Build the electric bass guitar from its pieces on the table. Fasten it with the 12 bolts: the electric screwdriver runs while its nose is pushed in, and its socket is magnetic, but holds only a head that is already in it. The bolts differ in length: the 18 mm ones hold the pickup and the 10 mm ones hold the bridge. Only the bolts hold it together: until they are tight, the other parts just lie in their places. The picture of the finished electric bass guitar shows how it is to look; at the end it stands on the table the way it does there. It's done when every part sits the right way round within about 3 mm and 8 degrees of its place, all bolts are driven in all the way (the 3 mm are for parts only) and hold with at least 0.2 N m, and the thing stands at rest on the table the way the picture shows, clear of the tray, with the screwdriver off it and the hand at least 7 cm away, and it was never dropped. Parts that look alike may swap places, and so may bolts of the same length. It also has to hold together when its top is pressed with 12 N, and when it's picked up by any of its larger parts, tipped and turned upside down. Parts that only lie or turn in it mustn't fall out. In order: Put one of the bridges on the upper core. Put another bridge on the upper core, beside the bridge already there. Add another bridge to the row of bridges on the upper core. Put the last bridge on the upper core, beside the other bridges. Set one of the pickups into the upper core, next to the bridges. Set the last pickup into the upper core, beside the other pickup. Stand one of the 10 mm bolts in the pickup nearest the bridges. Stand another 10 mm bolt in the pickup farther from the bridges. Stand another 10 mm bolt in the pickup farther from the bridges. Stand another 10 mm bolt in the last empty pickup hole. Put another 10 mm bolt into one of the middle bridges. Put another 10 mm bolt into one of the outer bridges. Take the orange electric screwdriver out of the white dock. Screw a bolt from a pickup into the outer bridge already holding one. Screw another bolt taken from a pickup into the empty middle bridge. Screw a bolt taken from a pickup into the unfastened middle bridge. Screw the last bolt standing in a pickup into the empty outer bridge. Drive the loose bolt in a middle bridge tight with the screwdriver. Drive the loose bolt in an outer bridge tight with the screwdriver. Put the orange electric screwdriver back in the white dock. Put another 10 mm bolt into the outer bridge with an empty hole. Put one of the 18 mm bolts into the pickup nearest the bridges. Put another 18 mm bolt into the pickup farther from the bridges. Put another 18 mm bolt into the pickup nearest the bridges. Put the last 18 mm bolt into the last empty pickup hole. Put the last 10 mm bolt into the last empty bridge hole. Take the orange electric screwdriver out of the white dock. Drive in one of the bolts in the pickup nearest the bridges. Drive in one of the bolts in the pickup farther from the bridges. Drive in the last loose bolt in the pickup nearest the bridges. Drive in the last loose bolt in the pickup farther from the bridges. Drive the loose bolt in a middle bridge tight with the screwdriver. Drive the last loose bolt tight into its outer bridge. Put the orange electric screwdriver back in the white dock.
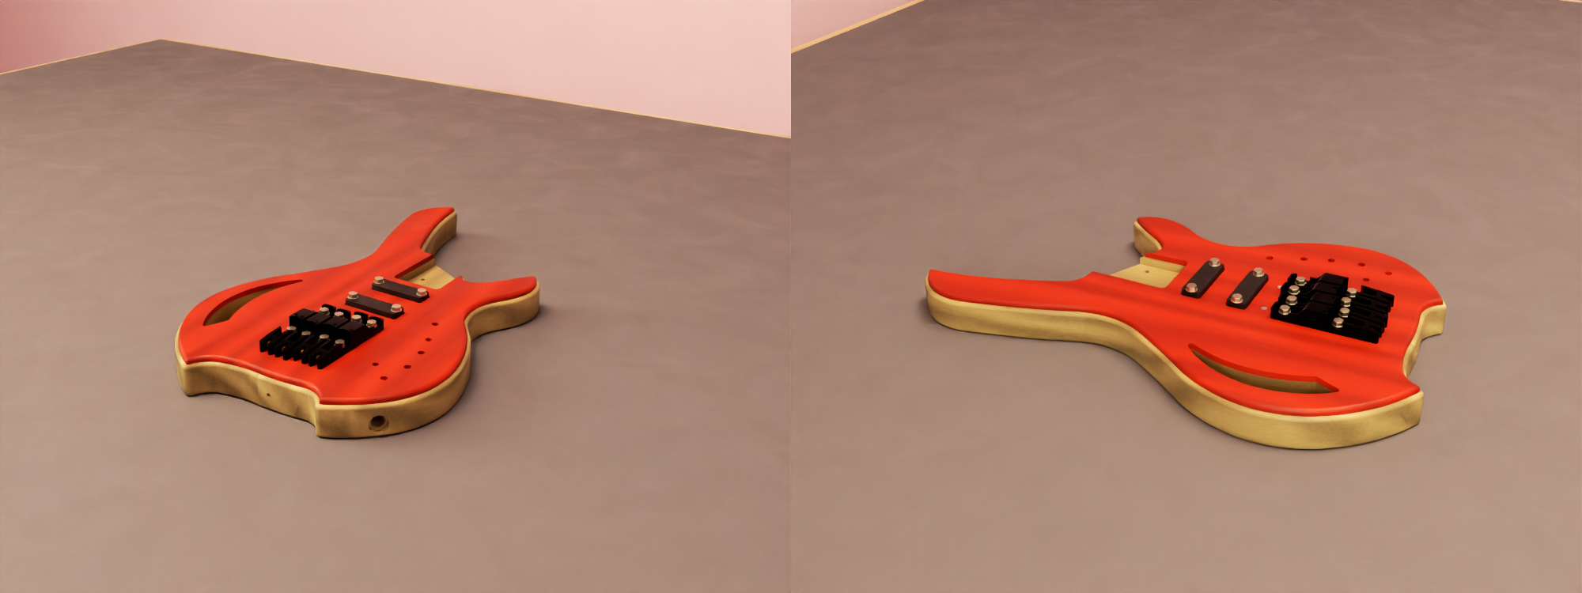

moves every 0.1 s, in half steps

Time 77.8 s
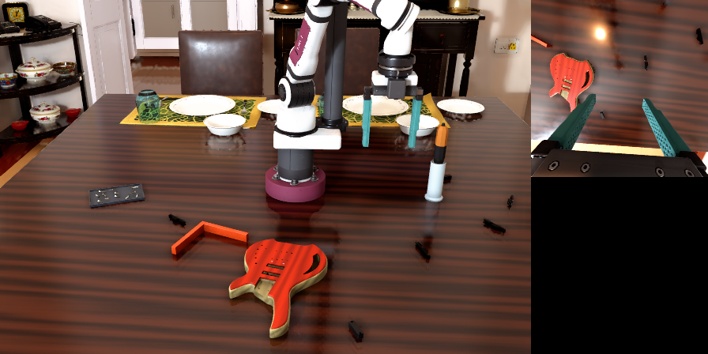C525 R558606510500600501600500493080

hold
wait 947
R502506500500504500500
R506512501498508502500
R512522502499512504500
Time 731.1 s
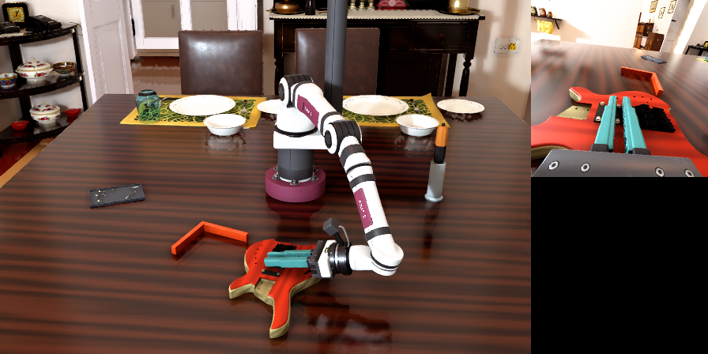C525 R495668502408522533533496594010

R476470503501504494500
R457470512503508490500
R438474521502512484500
R423482529501516478500
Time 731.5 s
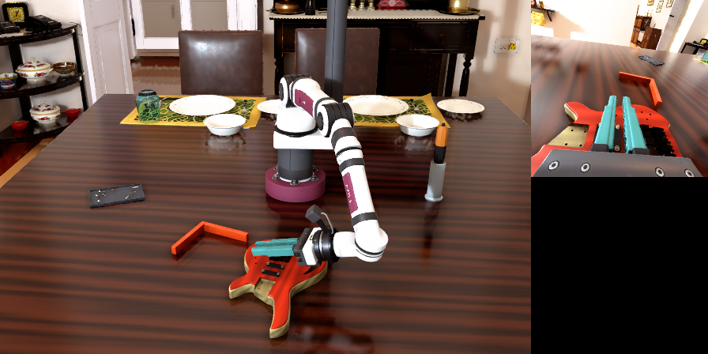C525 R487662505412528538537492593010

R415488538500516472500
R411494545498514470500
R412498549498514470500
R412502549496512472500
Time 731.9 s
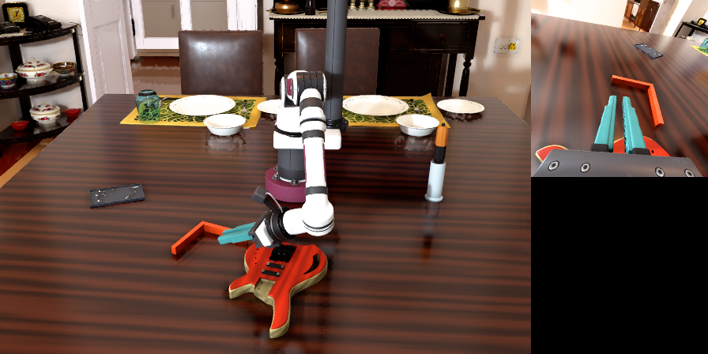C525 R471661512422544545544486589010

R414504549494510473500
R414504549494508471500
R414506551492508471500
R412506551492508471500
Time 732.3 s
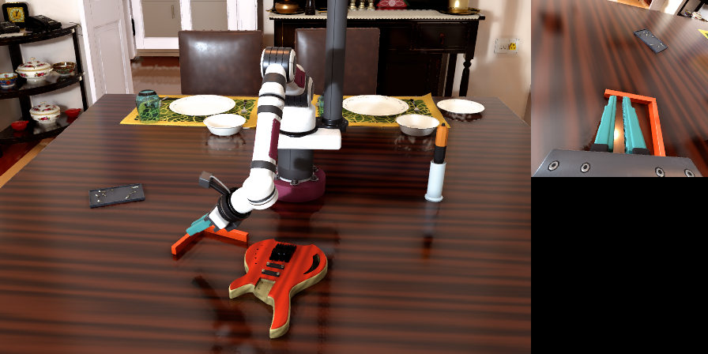C525 R453661523437561548546480586010

R415504553490506473500
R415504555490506473500
R417504556488506475500
R419502558488506475500
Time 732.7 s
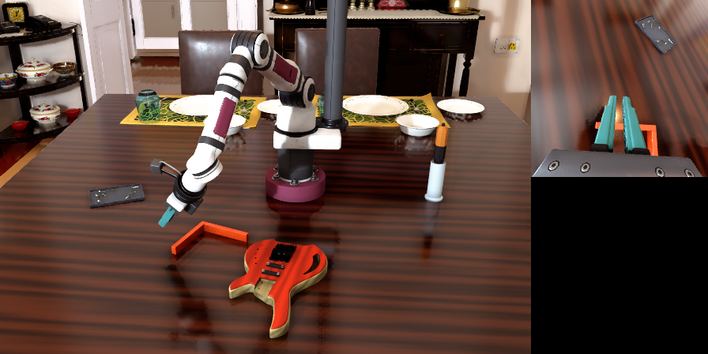C525 R434663536455577545546477585010

R422502560488504475500
R422502560487504478500
R422502564485504478500
R424502565483504478500
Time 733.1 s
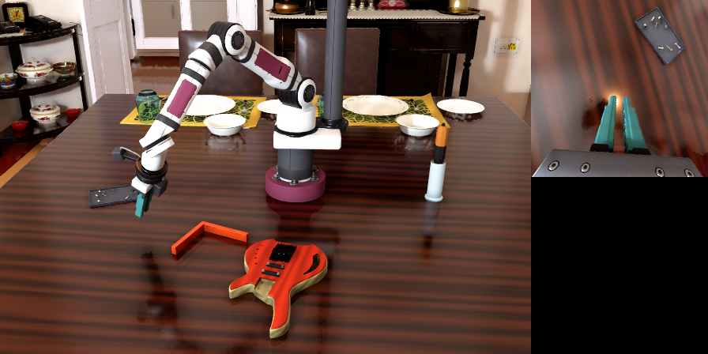C525 R418663548471588539545477586010

R424502565483502480500
R424502565484500484500
R425504567482500484500
R427506569482500486500
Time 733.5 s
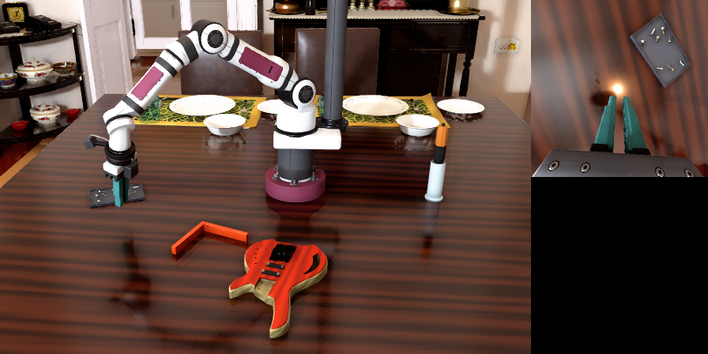C525 R403664562485595527544482588010

R427508569482502486500
R431512566482502488500
R436514562480500491500
R446516558481500493500
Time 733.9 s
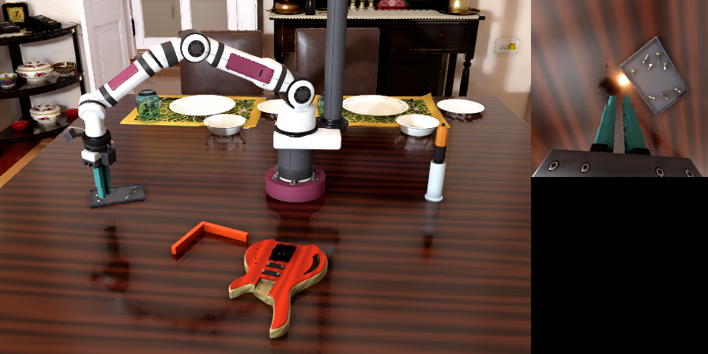C525 R390666574494599515543489589010

R457520551483500494500
R466524543485500496500
R476526532490500497500
R483526521494498499500
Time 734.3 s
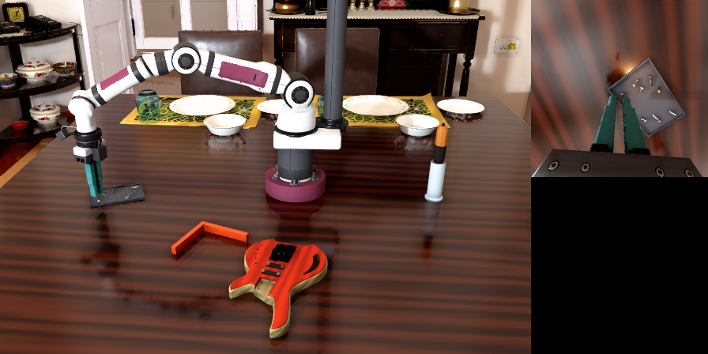C525 R382670584499600503543498590010

R491522509496498499500
R495514505498500500500
R498508502
hold
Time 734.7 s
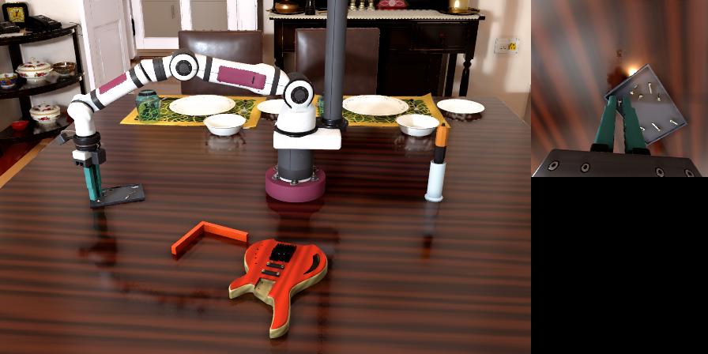C525 R380674586500600500543500590010

hold
hold
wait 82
R500502502500498500500
R500506502500496500500
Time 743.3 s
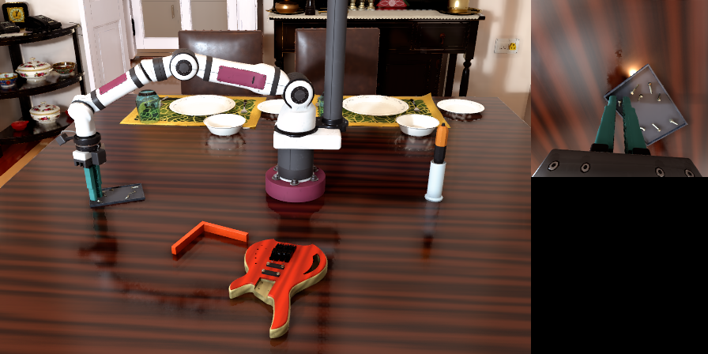C525 R380674586499600500543500590010

R500512502
R500512500
R500512500
R500510500500500500497
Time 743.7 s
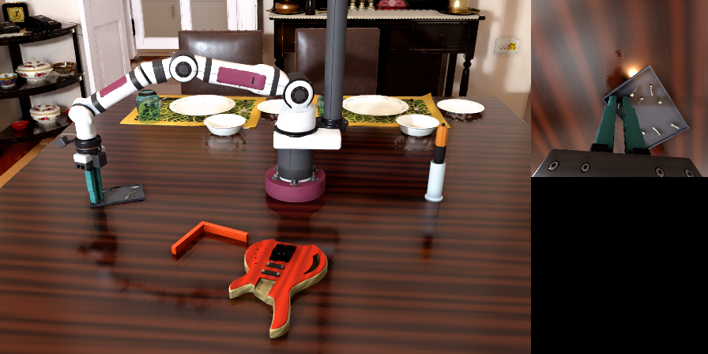C525 R380677587499600500541500591010

hold
hold
R500502500500500500497
hold
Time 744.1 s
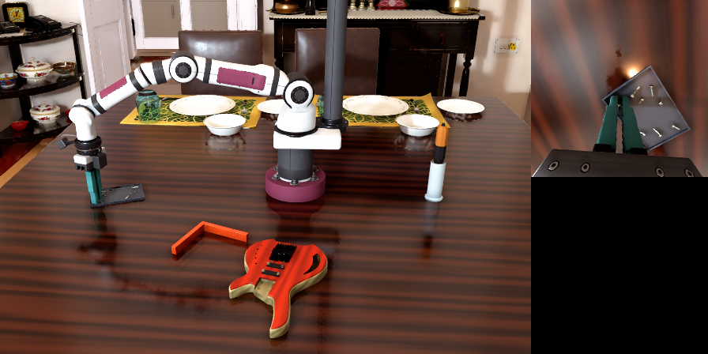C525 R380677587499600500541500591006

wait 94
R500500500
R500492500
R502480498
R508466489504498501500
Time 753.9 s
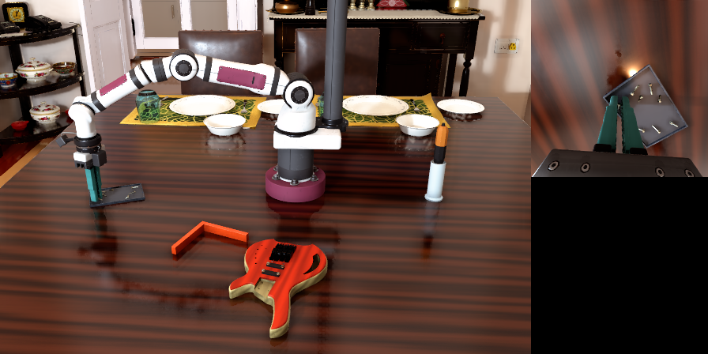C525 R380674586499600501541500591006

R517458477508498503500
R533458461513496508500
R549466447516494510500
R564474440516494512500
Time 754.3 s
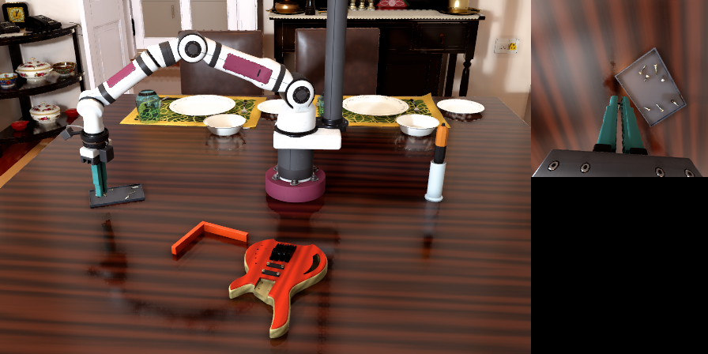C525 R388666578492599510538493592006

R572480439516492514500
R576486437514492516500
R578490436514492516500
R578494436512492516500
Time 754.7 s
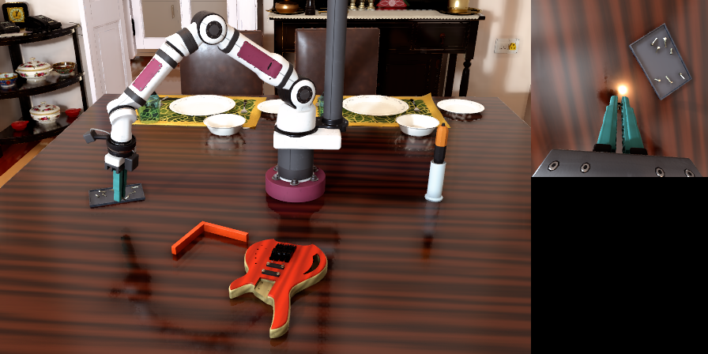C525 R404664565479596520534488593006

R578496436510490517500
R580498436511490519500
R580500438509490519500
R580500440509488519500
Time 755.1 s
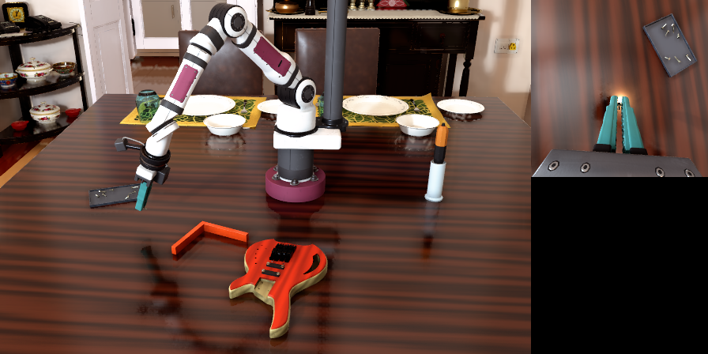C525 R420663552463590524529486595006

R580498440507488521500
R583498442505488523500
R583498444505486523500
R583498446505486523500
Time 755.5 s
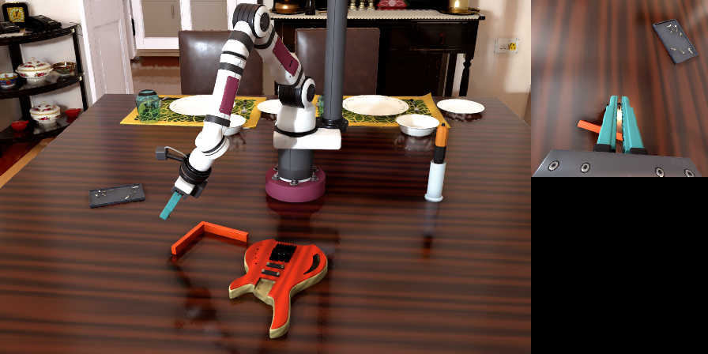C525 R437662540446580524522486597006

R585498447504486526500
R588498449500486526500
R588496449500484526500
R588496451498484529500
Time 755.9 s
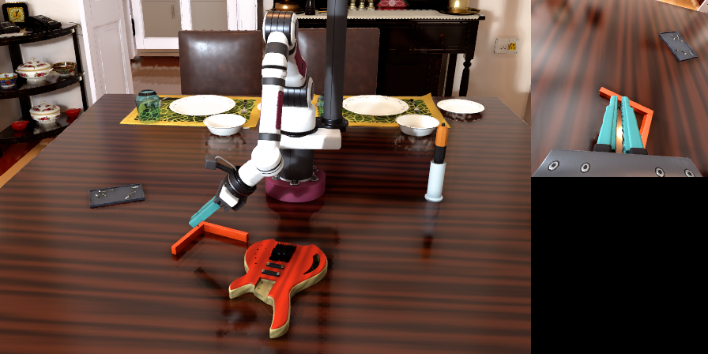C525 R455661529428567518513488598006

R588496453498484531500
R590498453496482531500
R590498453496482529500
R590498453494482529500
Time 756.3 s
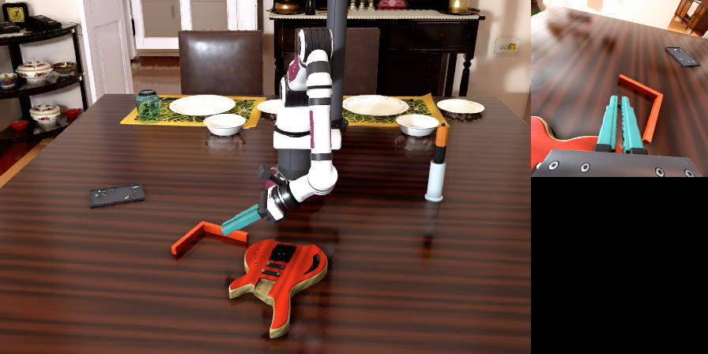C525 R473660519414550506503493600006

R588500453494480529500
R583502456494480527500
R575502461495482525500
R566506468495484521500
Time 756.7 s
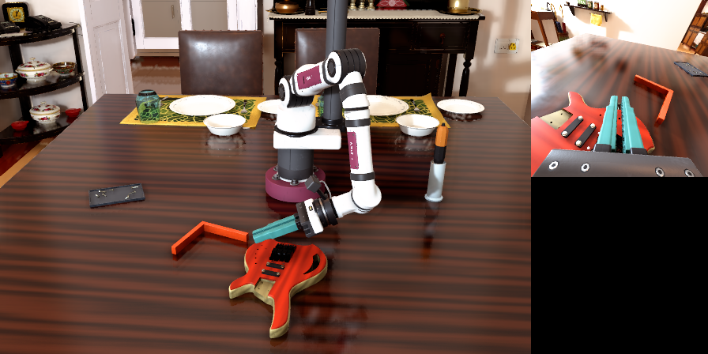C525 R490660510406532492490496599006

R557508476495484519500
R546510481494486515500
R535512487495490511500
R521514493497494507500
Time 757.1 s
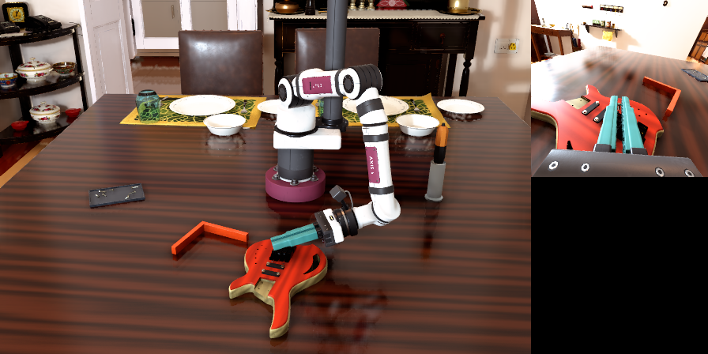C525 R499662507404522483482498598006

R512512496
hold
R502502500
hold
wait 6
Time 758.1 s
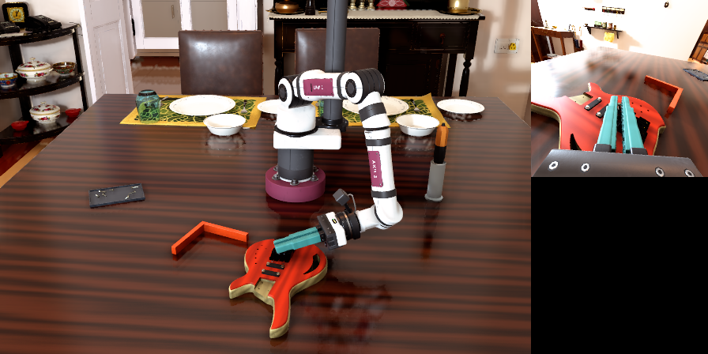C525 R500664507404522482482498598006

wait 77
R500504500503500504500
R500510498505500507500
R500512498505500507500
R500510500
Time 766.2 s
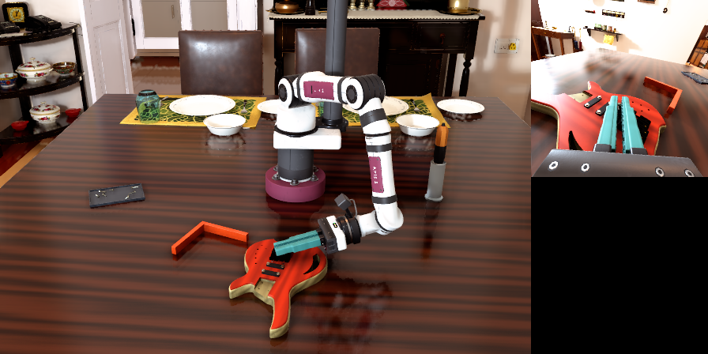C525 R499665506403518483482495598006

R500508500
R500508500
R500506498
R500504498
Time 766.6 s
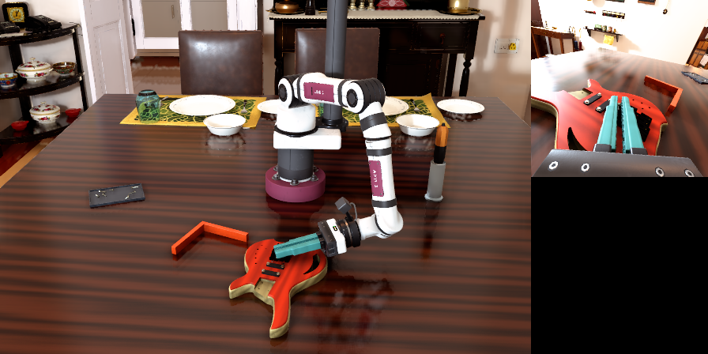C525 R500667506403518483482495598006

R500502500
R500502500
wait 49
R500500500500500500504
hold
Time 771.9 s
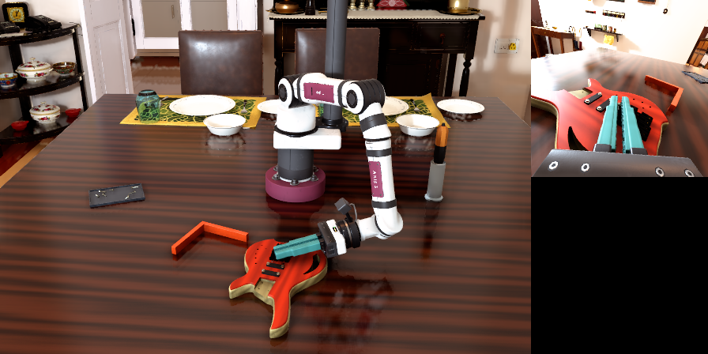C525 R499667506403518483482495598006

hold
hold
hold
hold
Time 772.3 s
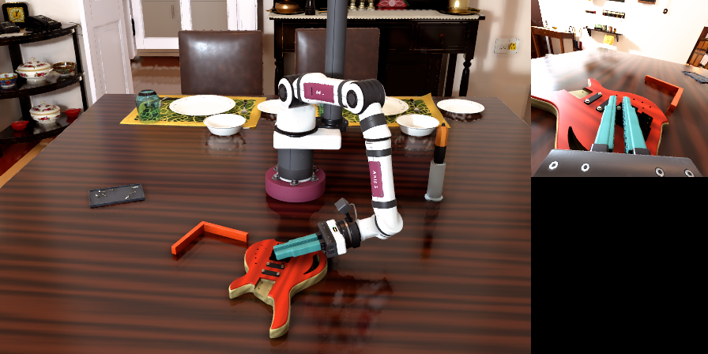C525 R499667506403518483482495598010

hold
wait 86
R500492500
R498482502
R489476510496506501500
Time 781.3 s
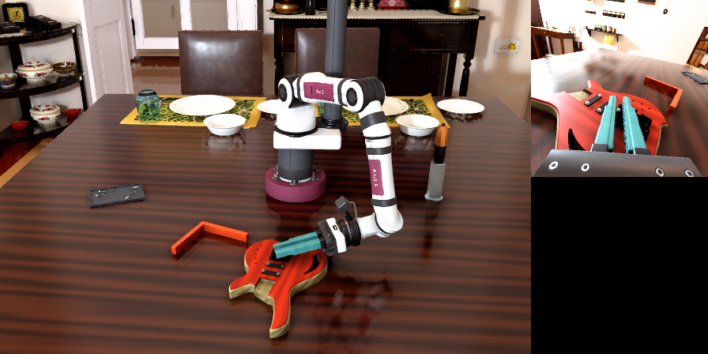C525 R499666506403518483482495598010

R478476517490514501505
R469480523486520500500
R460484530482526501500
R457486536480528501500
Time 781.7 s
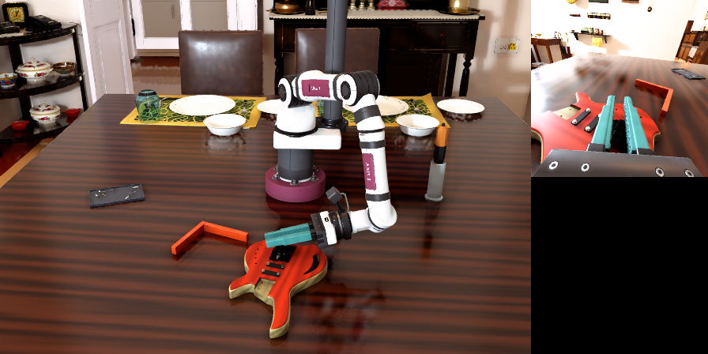C525 R493661511402517494495504600015

R455486541478530501497
R456488543476532503500
R455492541478532503500
R457496540478532503500
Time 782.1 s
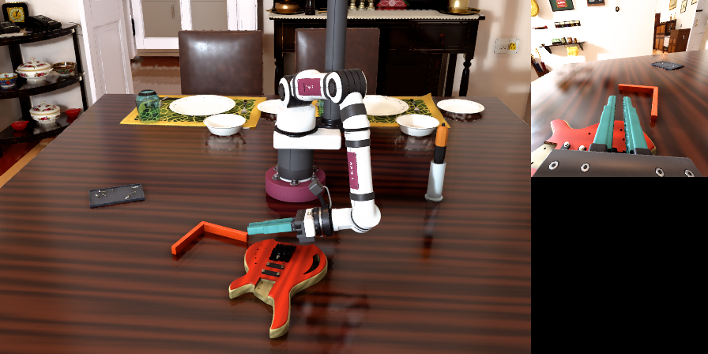C525 R484659520402517513516521596012

R459496540478530503500
R459498540478530503500
R457498538478530503500
R457500536478532501500
